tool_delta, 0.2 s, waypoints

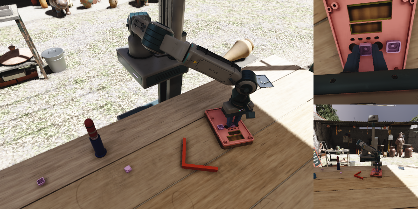R 317 646 549, 4 100 1, -98 4 -19, 22. Base. Camera 688, -1 69 72, 100 2 0

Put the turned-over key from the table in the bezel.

R499500504500500500494 B500500500
